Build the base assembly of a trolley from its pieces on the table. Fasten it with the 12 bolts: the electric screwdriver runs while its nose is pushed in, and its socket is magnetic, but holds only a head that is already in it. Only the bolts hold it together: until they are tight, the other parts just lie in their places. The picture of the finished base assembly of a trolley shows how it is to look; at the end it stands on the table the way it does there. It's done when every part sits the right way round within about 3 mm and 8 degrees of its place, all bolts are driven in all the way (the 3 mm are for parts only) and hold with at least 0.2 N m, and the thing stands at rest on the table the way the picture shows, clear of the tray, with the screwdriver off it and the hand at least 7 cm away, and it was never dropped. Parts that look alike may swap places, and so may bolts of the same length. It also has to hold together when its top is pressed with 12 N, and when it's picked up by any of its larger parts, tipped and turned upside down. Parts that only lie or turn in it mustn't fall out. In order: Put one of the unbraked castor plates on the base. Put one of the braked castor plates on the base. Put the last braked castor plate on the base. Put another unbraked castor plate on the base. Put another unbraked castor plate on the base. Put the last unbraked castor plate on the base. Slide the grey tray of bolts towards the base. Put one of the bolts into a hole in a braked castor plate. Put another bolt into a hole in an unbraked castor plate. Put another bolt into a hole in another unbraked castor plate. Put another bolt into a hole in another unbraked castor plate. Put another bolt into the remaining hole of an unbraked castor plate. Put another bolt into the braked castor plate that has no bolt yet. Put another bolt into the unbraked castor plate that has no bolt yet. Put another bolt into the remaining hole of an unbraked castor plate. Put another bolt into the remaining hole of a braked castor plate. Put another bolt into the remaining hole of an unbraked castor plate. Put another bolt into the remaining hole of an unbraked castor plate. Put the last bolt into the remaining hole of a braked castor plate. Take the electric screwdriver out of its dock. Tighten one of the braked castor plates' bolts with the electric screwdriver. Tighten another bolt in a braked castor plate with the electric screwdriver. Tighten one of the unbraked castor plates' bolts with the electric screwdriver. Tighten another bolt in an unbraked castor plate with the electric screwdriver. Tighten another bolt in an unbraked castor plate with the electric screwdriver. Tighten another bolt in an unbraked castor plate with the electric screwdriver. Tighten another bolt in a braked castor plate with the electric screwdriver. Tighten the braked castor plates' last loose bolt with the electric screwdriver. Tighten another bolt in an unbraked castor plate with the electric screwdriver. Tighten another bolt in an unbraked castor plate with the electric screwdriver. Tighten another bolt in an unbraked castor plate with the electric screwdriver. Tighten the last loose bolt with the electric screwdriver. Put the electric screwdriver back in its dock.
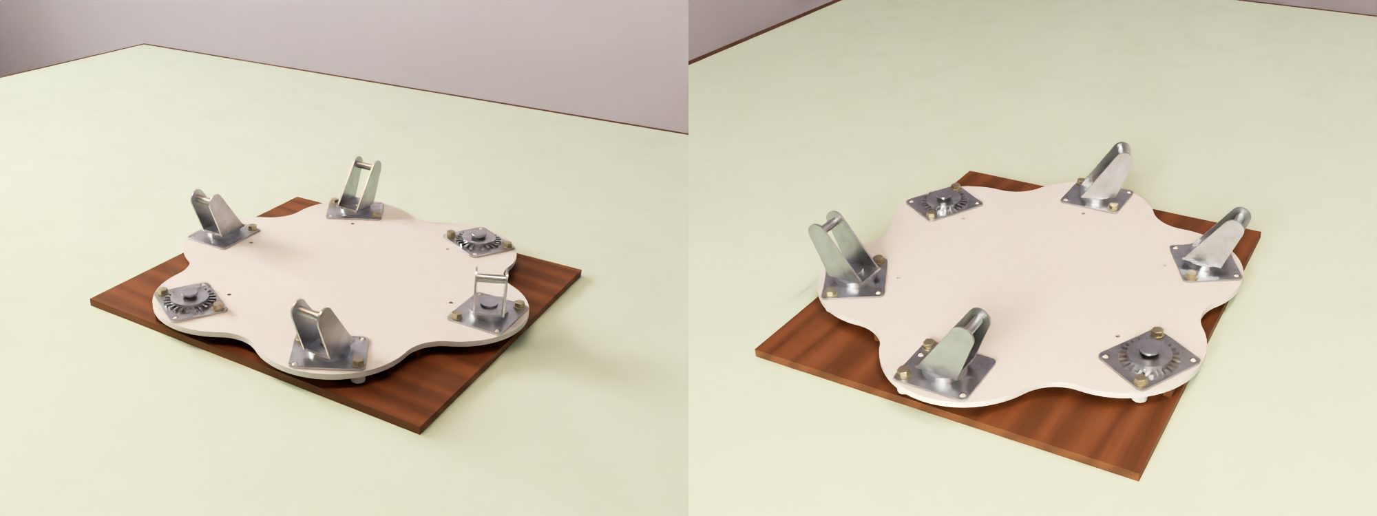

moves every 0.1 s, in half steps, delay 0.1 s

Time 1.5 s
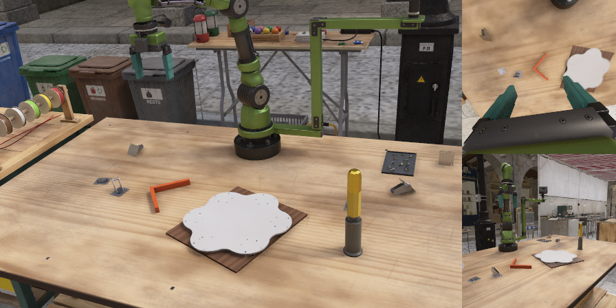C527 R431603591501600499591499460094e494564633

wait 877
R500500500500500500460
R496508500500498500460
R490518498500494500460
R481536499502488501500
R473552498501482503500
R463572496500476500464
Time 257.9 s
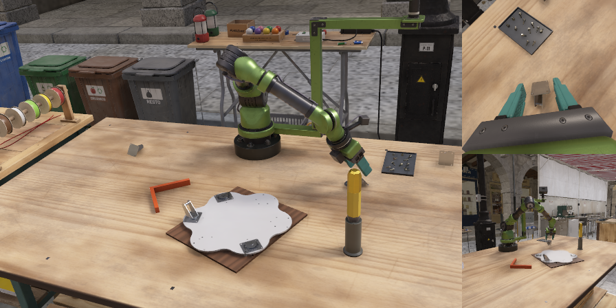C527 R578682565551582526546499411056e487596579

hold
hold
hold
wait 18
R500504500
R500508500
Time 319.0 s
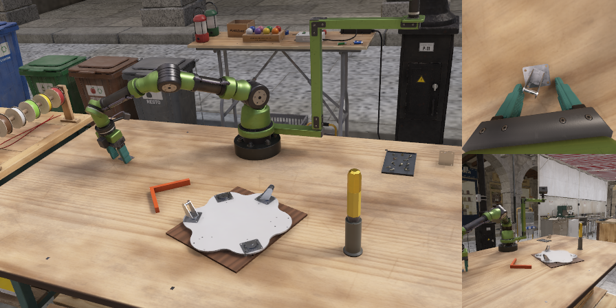C527 R377694643515597519577500436064e438611611

R500498500497506501500
R500496504497512503500
R503494508493524508500
R505494509489534511500
R505496509488538515500
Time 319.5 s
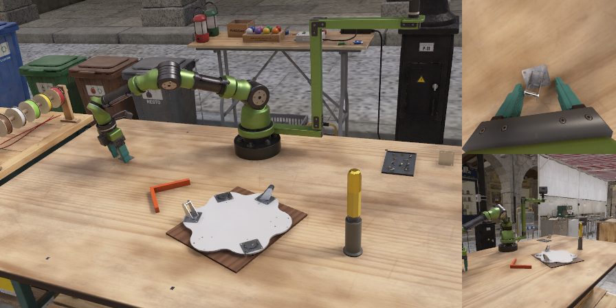C527 R378693644513599511565500424064e438608613

R505496509490540515500
R505494509492540516500
R504494506492536514500e513484494
R504496506494526510500
R503498503497516507500
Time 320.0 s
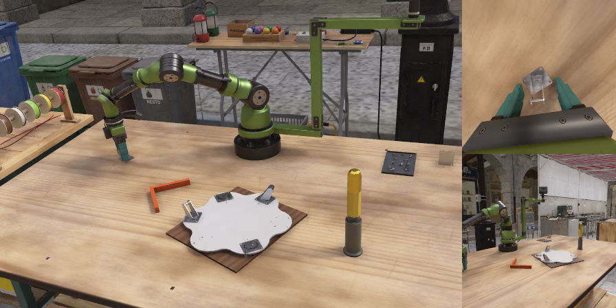C527 R379691646502600500536500407064e441603613

R502500501499508504500
R500500500
hold
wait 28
R500500500500500500460
R500500500500500500460
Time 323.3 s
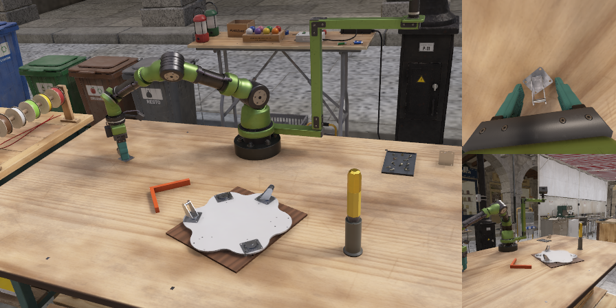C527 R379691646500600500533500406064e442602613

R500500500500500500460
R500500500500500500460
R500500500500500500467
hold
hold
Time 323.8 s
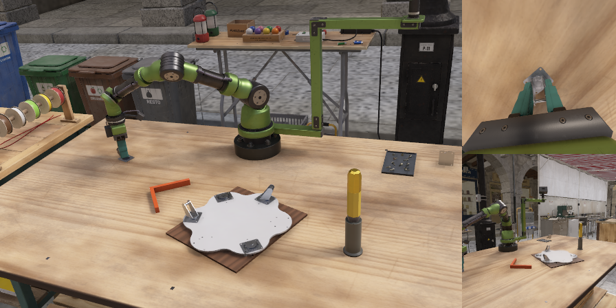C527 R379691646500600500533500406026e442602613

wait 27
R500496500
R501488498500498500500
R507474494500496500500
R514464486500492500500
R525452475500484500500
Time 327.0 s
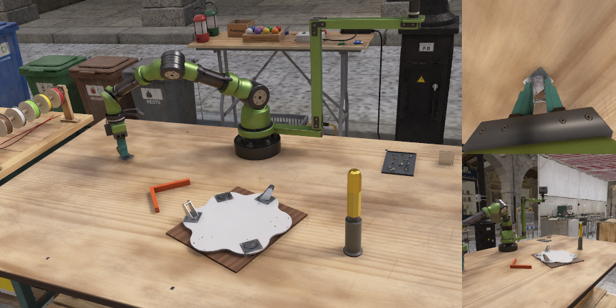C527 R380688645500600499535499406026e444599613

R537446465500478500500
R551450451500474500500
R562462440501470498500e568448473
R566474429501470498500
R566484425501470498500
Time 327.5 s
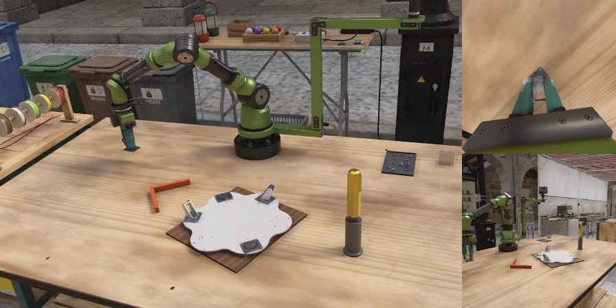C527 R393676633500600500555500417026e461585607

R568494424501470498500
R571498423498468499500
R573498423498468499500e567470494
R573496423501470498500
R572496425501470498500
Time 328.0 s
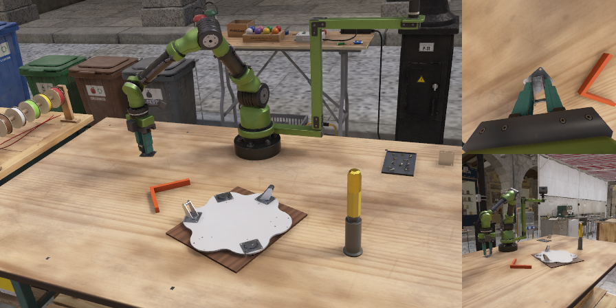C527 R412674612500600500577500436026e479576605

R572496425500470500500
R574496426500470500500
R574496426499470497500
R575496428499468497500
R575498428500468500500e543490510
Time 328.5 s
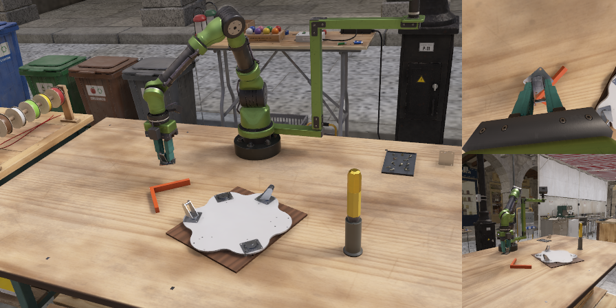C527 R431673592501600500591499460026e493570609

R576500427500470500500
R576500427501470498500
R575500428498470499500
R575498428498470499500
R575498428500470500500
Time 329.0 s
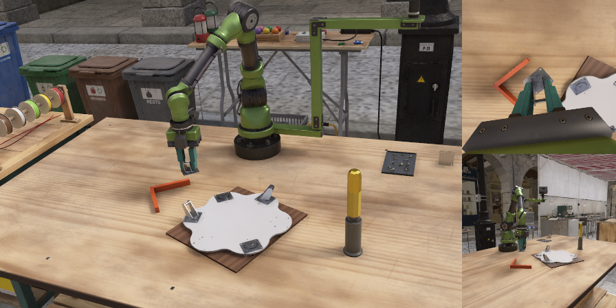C527 R452674573500600500599500487026e502569610

R575496428500468500500
R576498431500468500500
R576498431501470498500e530510479
R576496431501470498500
R576496431498470499500
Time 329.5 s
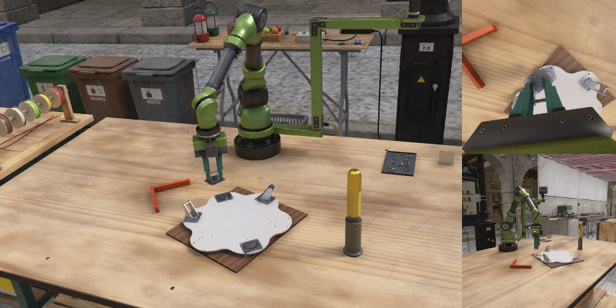C527 R472673554500600501599499516026e509571606

R577496429498470499500
R580496428500470500500
R580496433500468500500
R582498438498468499500e530522473
R579500436498470499500
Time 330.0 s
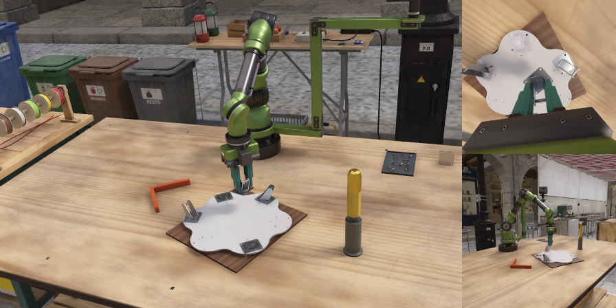C527 R494672536500600501590499544026e516576598

R573506434500470500500
R565516439500470500500
R559528448498472499500
R543540461498478499500
R525548473500482500500
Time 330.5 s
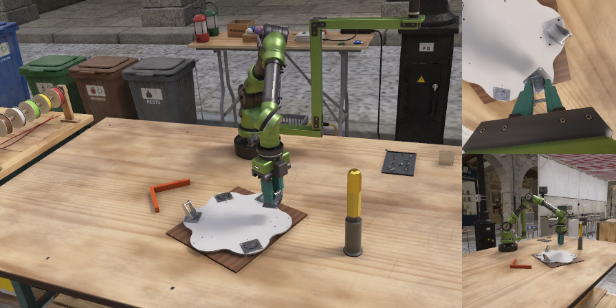C527 R512676520500600501575500566026e522586588

R512544485500490500500
R507534494498494499500
R503520499
R500510500
hold
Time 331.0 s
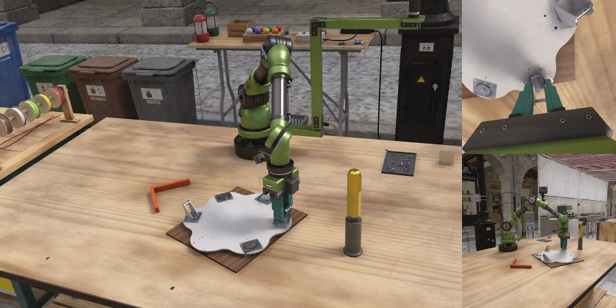C527 R514685517500600500570500572026e522590584

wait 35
R500500500
R500502500
R500504500
R502504501
R499506502
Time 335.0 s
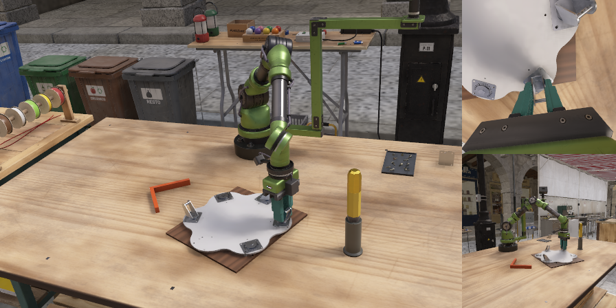C527 R514686517500600500570500572026e522590584

R499506502
hold
R500502500
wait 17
R500502500500500500515
R500502500500500500514
hold
hold
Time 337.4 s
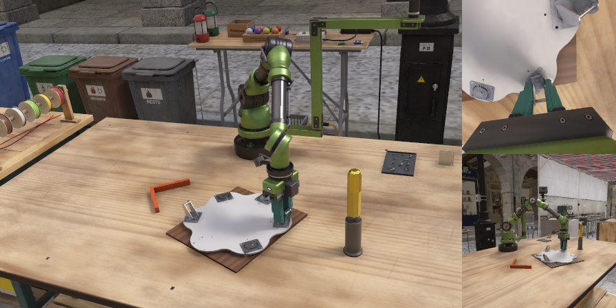C527 R514687518500600501570499572026e522590584

hold
hold
hold
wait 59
R500496500
R500492500
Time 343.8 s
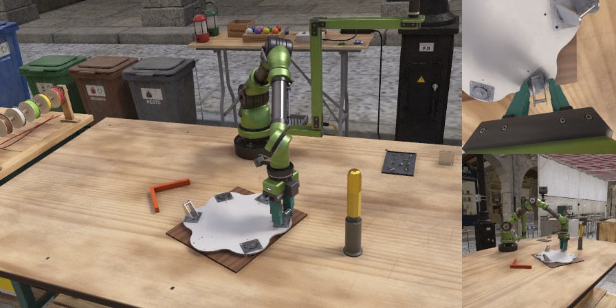C527 R514687518500600501570500572040e522590584

R502478501
R504462501500502500519e507486516
R513452505500504500500
R526448510500508500500
R542456519500514500500
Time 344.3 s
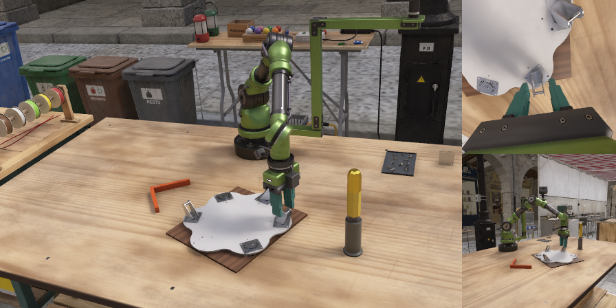C527 R516679519500600501571500570040e524586589

R561470526500520500500
R578484532500526500500e517480533
R588494539500530500500e508480529
R594498541500530500500e503482525
R597502544501530498500e505486521
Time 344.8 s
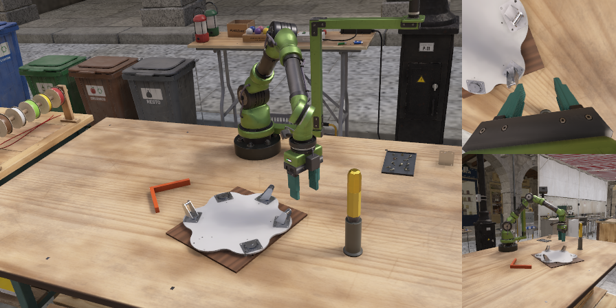C527 R535673527500600500585500553059e527581597

R594502545501532498500e504490517
R592498545501532498500e502492511
R591496542501532498500e502496507
R593496543501532496500e506500502
R594498545504530495500e508506497
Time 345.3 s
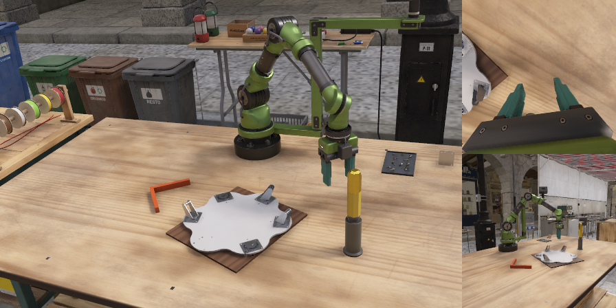C527 R560672539501600501596499526059e528579600

R591500546508530497500e509510488
R592502545510530497500e509516482
R595502543510528495500e514524475
R594502545513526494500e518528475
R596502546513526494500e524532477
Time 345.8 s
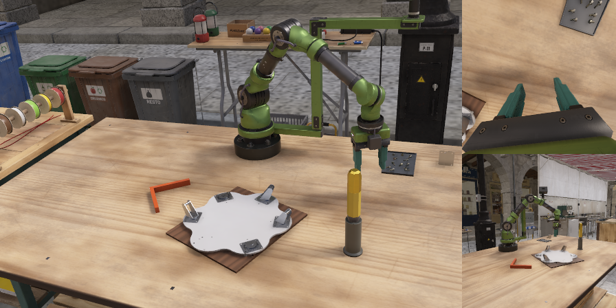C527 R585673551505600508600495500059e532584595

R598502547513526494500e525536473
R597502544514526492500e529540475
R595502542514526492500e528542477
R597502544512524492500e530544477
R596500546513524490500e530548479
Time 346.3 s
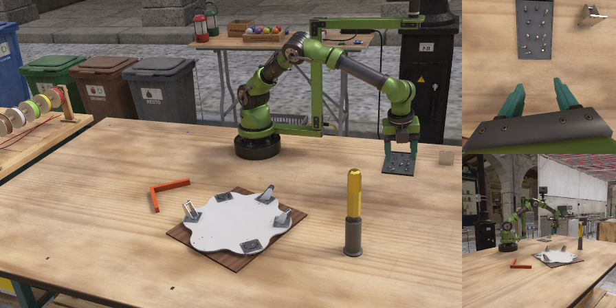C527 R611673563513597518597492475059e540595589

R596498546513522488500e530552479
R594502545515516489500e533560481
R594506545516512487500e540566486
R589516541517506485500
R581524534517500483500e544574498
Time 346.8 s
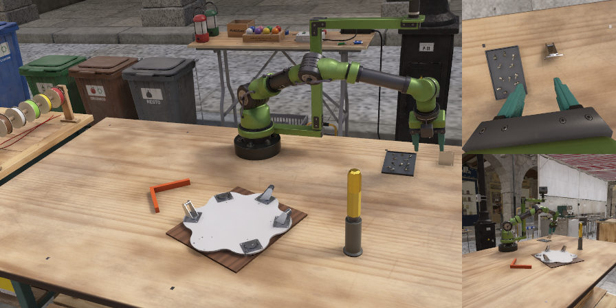C527 R637674575526592529590487459059e551612585

R564530527515498484500
R548534521511498487500e527560502
R529528514507498492500
R513520505504498495500
hold
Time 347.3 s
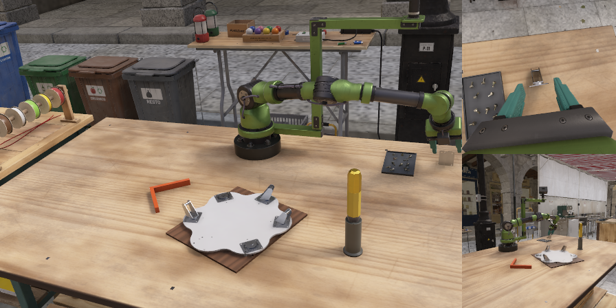C527 R650681581534586539589483458059e558625586

R502504501
hold
hold
hold
hold
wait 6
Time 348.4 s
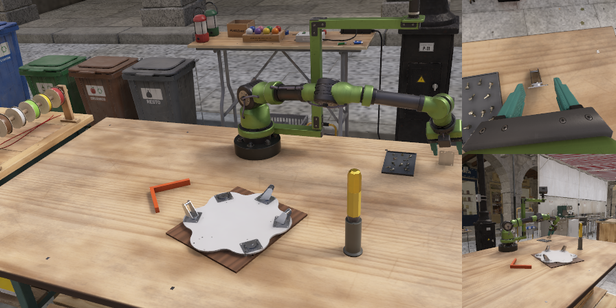C527 R650682581535585539589482459059e558625586

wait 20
R500506500
R498514499
R498520499
R499522497
R498518499
R498510499
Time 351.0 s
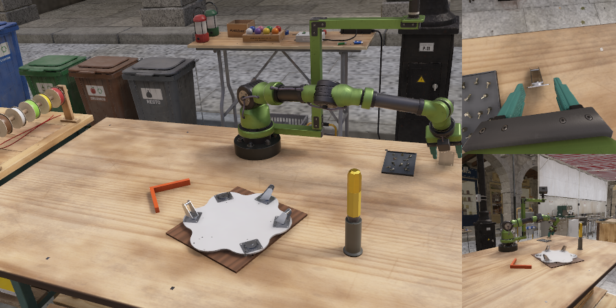C527 R650687581535585539589482459059e557627585

R500504500
hold
R500500500500500500497
hold
hold
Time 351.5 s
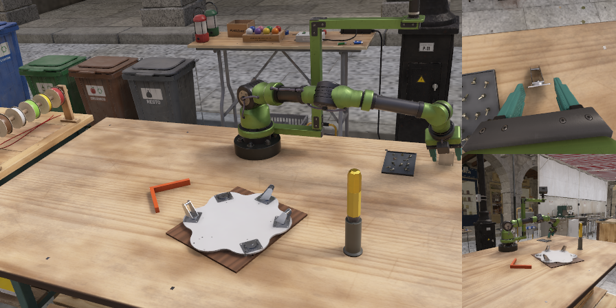C527 R650688581535585539589482459058e557628585

R500500500500500500497
R500500500500500500497
hold
R500500500500500500497
hold
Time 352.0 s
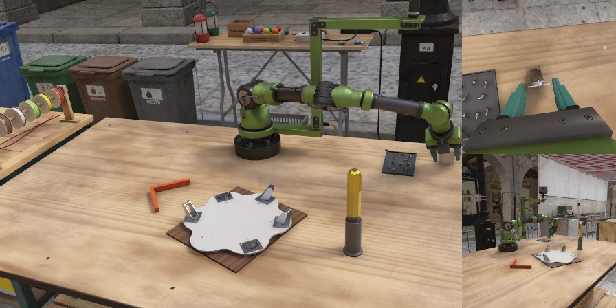C527 R650688581535585539589482459050e557628585

R500500500500500500497
hold
R500500500500500500497
hold
R500500500500500500497
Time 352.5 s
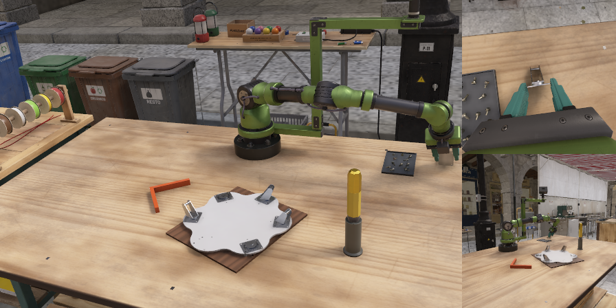C527 R650687581535585539589482459045e557628585

hold
R501502498498500499497
hold
hold
hold
